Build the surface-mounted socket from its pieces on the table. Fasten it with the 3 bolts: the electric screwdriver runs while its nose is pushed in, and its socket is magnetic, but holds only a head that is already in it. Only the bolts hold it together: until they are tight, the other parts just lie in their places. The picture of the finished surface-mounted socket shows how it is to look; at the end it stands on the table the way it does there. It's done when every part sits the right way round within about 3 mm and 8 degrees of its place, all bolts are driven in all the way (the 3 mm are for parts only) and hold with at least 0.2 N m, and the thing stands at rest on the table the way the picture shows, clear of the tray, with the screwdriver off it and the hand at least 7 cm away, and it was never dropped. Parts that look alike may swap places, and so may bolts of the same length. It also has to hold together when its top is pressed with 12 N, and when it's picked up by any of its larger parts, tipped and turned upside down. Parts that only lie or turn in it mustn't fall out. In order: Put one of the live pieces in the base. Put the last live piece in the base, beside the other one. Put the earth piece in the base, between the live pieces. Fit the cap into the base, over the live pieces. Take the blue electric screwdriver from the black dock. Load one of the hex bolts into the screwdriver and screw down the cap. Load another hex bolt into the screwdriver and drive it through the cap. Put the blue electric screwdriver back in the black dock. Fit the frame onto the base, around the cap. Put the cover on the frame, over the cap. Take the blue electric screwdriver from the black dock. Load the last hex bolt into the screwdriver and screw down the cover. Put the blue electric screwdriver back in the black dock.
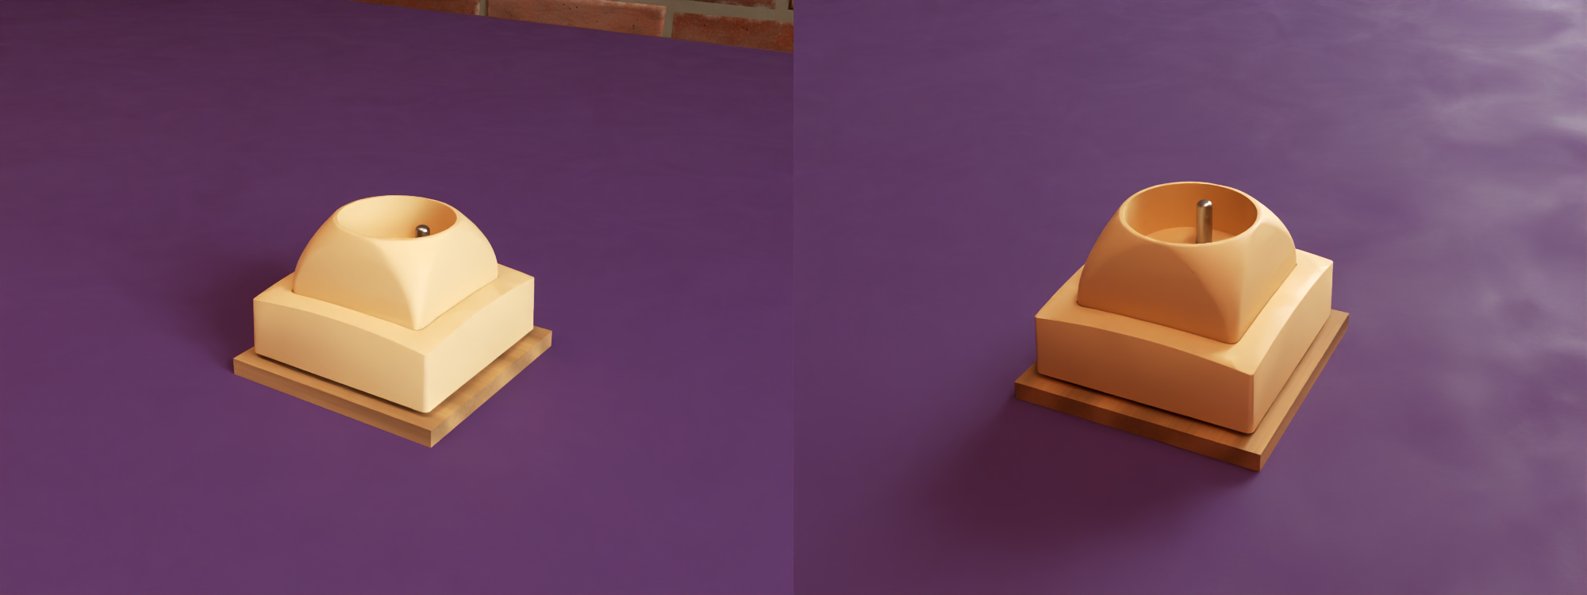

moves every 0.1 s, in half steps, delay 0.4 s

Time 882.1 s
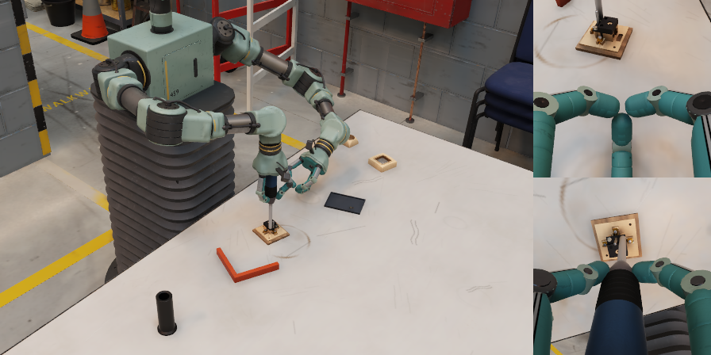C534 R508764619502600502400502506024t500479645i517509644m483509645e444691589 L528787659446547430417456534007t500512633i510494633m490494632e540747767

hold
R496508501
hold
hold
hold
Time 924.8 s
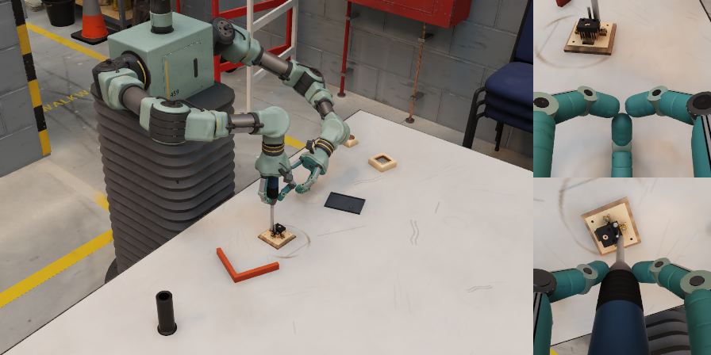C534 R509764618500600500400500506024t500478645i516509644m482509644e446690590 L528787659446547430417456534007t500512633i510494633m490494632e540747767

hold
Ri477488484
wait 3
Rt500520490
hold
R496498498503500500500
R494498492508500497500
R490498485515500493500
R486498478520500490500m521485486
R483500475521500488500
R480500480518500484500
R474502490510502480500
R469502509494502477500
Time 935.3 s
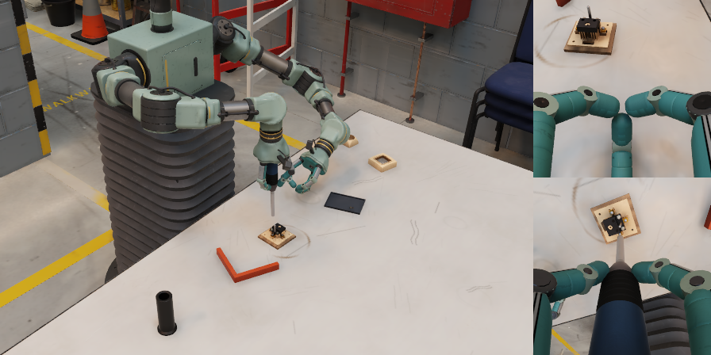C534 R509751616503600506400502505024t500479645i516509644m482510645e441682589 L528787659446547430417455534007t500512633i510494633m490494632e539747767

Rt499519490
Rt499519490
Rt499519490
Rt499519490
Rt499519490
Rt499519490
Rt499519490
Rt499519490
Rt499519490
Rt499519490
Rt499519490
Rt499519490
Rt499519490
Rt499519490
Rt499519490
Rt499519490
Rt499519490
Rt499519490
Rt499519490
Rt499519490
Rt499519490
Rt499519490
Rt499519490
Rt499519490
Rt499519490
Rt499519490
Rt499519490
Rt499519490
Rt499519490
Rt499519490
Rt499519490
Rt499519490
Rt499519490m524486485
Rt499519490
Rt499519490i479488485
Rt499519490
Rt499519490
Rt499519490
Rt499519490
Rt499519490
Rt499519490
Rt499519490
Rt499519490
Rt499519490
Rt499519490
Rt499519490
Rt499519490
Rt499519490
Rt499519490m524485485
Rt499519491
Rt499519491
Rt499519491
Rt499519491
Rt499519490
Rt499519490
Rt499519490
Rt499519491i479488486
Rt499519491
Rt499519491
Rt499519491
Rt499519490
Rt499519490
Rt499519490
Rt499519490
Rt499519491
Rt499519491
Rt499519491
Rt499519490
Rt499519490
Rt499519490
Rt499519490
Rt499519491
Rt499519491
Rt499519490
Rt499519490
Rt499519490
Rt499519490
Rt499519490
Rt499519490
Rt499519490
Rt499519490
Rt499519490
Rt499519490
Rt499519490
Rt499519490
Rt499519490
Rt499519490
Rt499519490m524485484
Rt499519490
Rt499519490
Rt499519490
Rt499519490
Rt499519490
Rt499519490
Rt499519490
Rt499519490
Rt499519490
Rt499519490
Rt499519490
Rt499519490
Rt499519490
Rt499519490
Rt499519490
Rt499519490
Rt499519490
Rt499519490
Rt499519490
Rt499519490
Rt499519490
Rt499519490
Rt499519490
Rt499519490
Rt499519490
Rt499519490
Rt499519490
Rt499519490
Rt499519490m525484484
Rt499519490
Rt499519490
Rt499519490
Rt499519490
Rt499519490
Rt499519490
Rt499519491
R491494495t499519491
R482492481t499519491i480489487
R465488459t499519490
R449484435t499519490
R436480415498500501500t499519490
R425476401t499519490
R420474395t499519490
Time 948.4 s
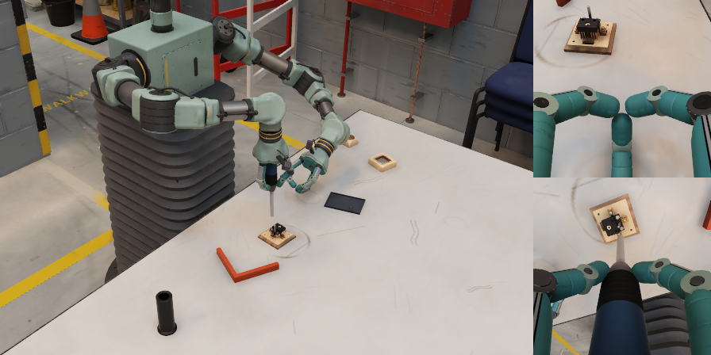C534 R508751615503600506400502505024t500479645i516509644m482510645e440682588 L528787659446547430417455534007t500512633i510494633m490494632e539747767

R417474395498500501500t499519490
R419476396497500502500t499519490
R421476396t499519490
R421474396t499519491
R421474396496500501500t498519491
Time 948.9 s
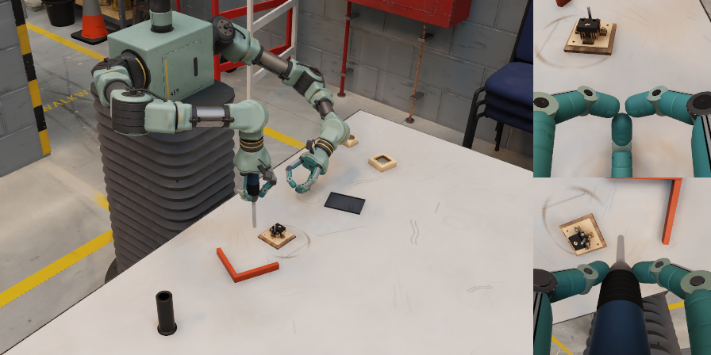C534 R495747597502600506400502505024t500479645i516509644m482510645e424680581 L528787659446547430417455534007t500512633i510494633m490494632e539747767

R419474396t498519490
R420474395t498519490
R421472396498500501500t498519490
R421472396497500502500t498519490
R421472396t498519490
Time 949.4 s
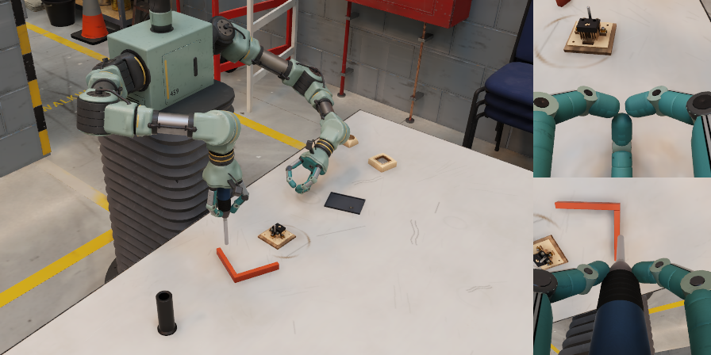C534 R477743573501600504400501505024t500479645i516509644m482510645e406678578 L528787659446547430417455534007t500512633i510494633m490494632e539747767

R421474396497500502500t498519491
R426478403t498519491
R430484410497500502500t498519490
R443496428t498519490
R459510448t498519490
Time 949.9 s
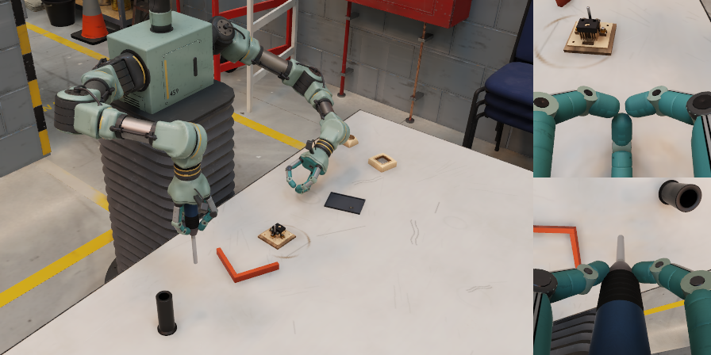C534 R460738549501600502400500505024t500479645i516509644m482510645e395677577 L528787659446547430417456534007t500512633i510494633m490494632e539747767

R476518473t498519490
R490518490497500500500t498519490
R496510501t498519490
Rt498519490
Rt498519490
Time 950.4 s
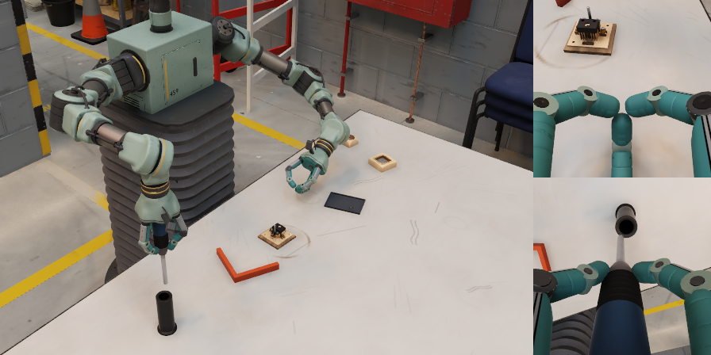C534 R446737530500600502400499505024t500479645i516509644m482510645e394677577 L528787659446547430417456534007t500512633i510494633m490494632e539747767

Rt498519490
Rt498519490
R500496503t498519490
Rt498519490
Rt498519490
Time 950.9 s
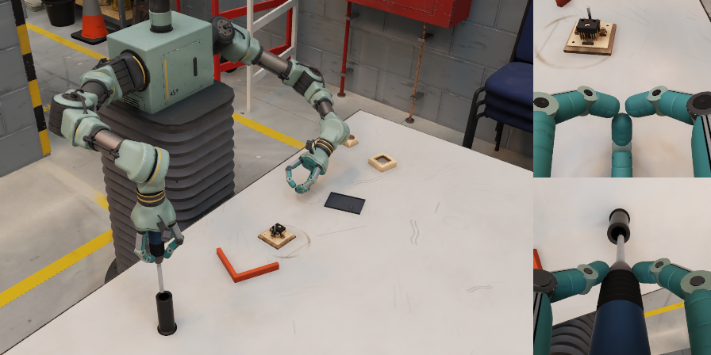C534 R444740528500600501400500505024t500479645i516509644m482510645e393679577 L528787659446547430417456534007t500512633i510494633m490494632e539747767

Rt498519490
Rt498519490
Rt498519490
Rt498519490
Rt498519490
Rt498519490
Rt498519491
Rt498519491
Rt498519490
Rt498519490
Rt498519490
Rt498519490
Rt498519490
Rt498519490
Rt498519490
Rt498519490
Rt498519490
Rt498519490i480488487
Rt498519490
Rt498519490
Rt498519490
Rt498519490
Rt498519490
Rt498519490
Rt498519490
Rt498519490
Rt498519490
Rt498519490
Rt498519490
Rt498519490
Rt498519490
Rt498519490i480489487
Rt498519490
Rt498519490
Rt498519490
Rt498519490m525484483
Rt498519490
Rt498519490
Rt498519490
Rt498519490
Rt498519490
Rt498519490
R501496504t498519490
R502498506t498519490
R504504505t498519490
R504512505t498519490
R502520506t498519490
R502528506t498519490
R501538504t498519490
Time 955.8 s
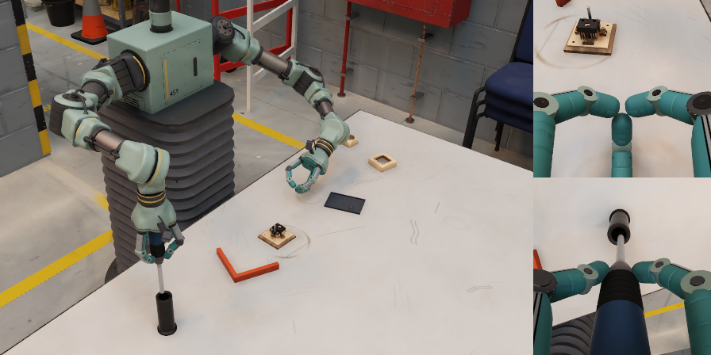C534 R445740528500600501400500505024t500479645i516509644m482510645e393679577 L528787659446547430417456534007t500512633i510494633m490494632e539747767

R501548504t498519490
R500556503t498519490
R500562503t498519490
R498566501t498519490
R498564504t498519490
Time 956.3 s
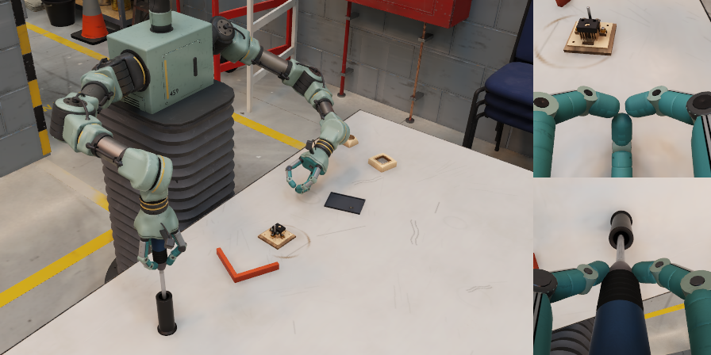C534 R446746528500600501400500505024t500479645i516509644m482510645e393682576 L528787659446547430417456534007t500512633i510494633m490494632e539747767

R498554504t498519490
R498538504t498519490
R498522504t498519490
Rt498519490
Rt498519490
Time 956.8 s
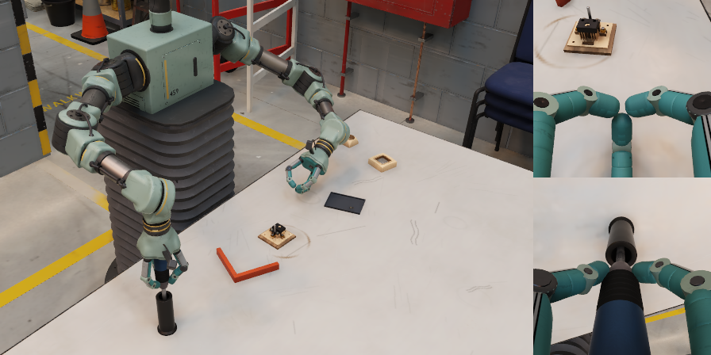C534 R446761528499600501400499505024t500479645i516509644m482510645e394690575 L528787659446547430417456534007t500512633i510494633m490494632e539747767

Rt498519490
Rt498519490
Rt498519490
Rt498519490
R500496503t498519490
R500500503t498519490
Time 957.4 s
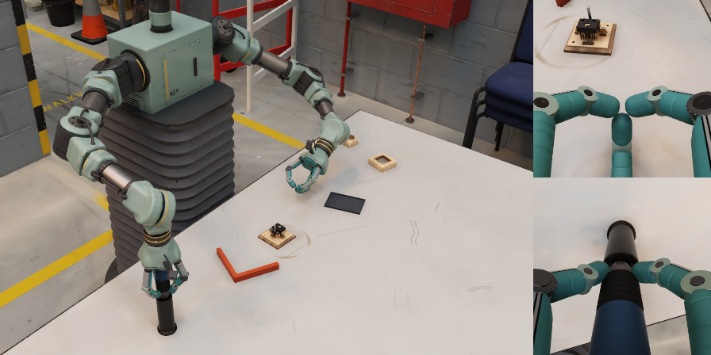C534 R446767528500600501400500505024t500479645i516509644m482510645e394693575 L528787659446547430417456534007t500512633i510494633m490494632e539747767

R500502503t498519490
R499504506t498519490
R499506506t498519490
R498506504t498519490
R498506504t498519490
R500506503t498519490
R501504504t498519490
R500494503t498519490
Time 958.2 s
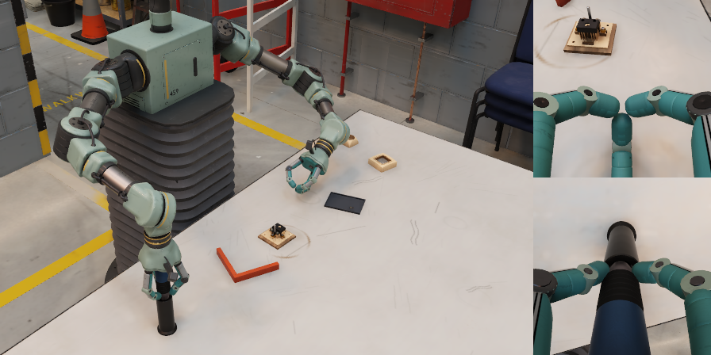C534 R446769528500600501400500505024t500479645i516509644m482510645e394694574 L528787659446547430417456534007t500512633i510494633m490494632e539747767

Rt498519490
Rt498519490
Rt498519490m524484484
Rt498519490
Rt498519490
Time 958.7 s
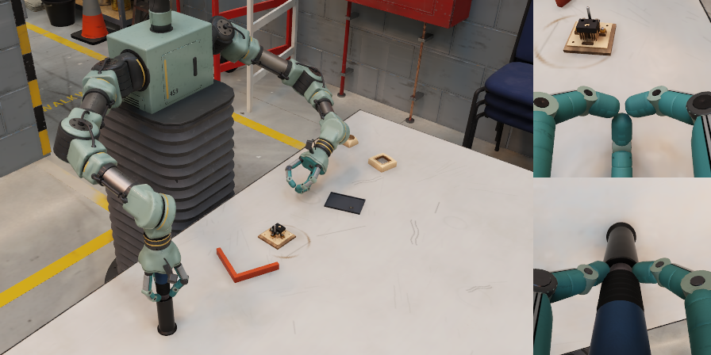C534 R445770528500600500400500505024t500479645i516509644m483510645e394694574 L528787659446547430417456534007t500512633i510494633m490494632e539747767

Rt498519490m525484483
R500496503t499511495i489493494m515490492
Rt500501500i499499500m502499500
Rt500499500i501501500m499501500
Rt500498500i502501500m498501500
Rt500497499i503502499m497501499
Rt500492500i508504500m493504500
Rt500486501i514508501m485508501
Ri513507502m487507502
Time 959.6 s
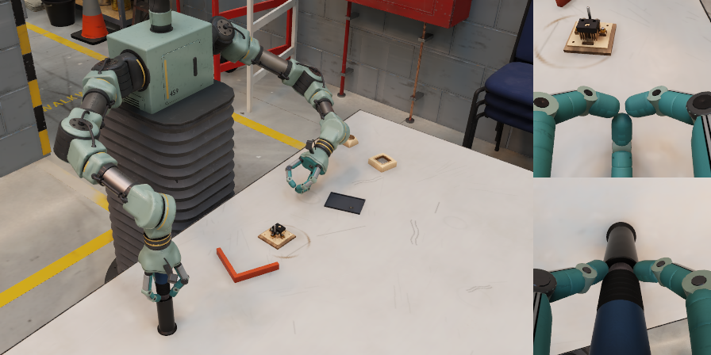C534 R445770528500600500400500505028t500477645i518510645m481511646e394694574 L528787659446547430417456534007t500512633i510494633m490494632e539747767

Rt500492501m492505501
Ri504503501
Rt500498501
hold
hold
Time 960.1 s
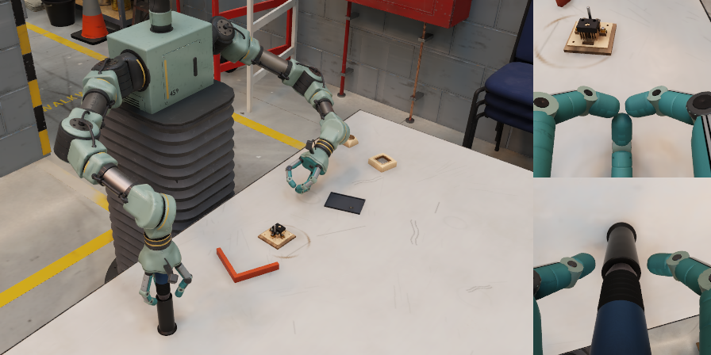C534 R446770528500600501400500505057t500464646i531517646m468518646e394694574 L528787659446547430417456534007t500512633i510494633m490494632e539747767

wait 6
R498490504
R498478504
R500454503
R501430504
R501408504
R499394506
R498392504
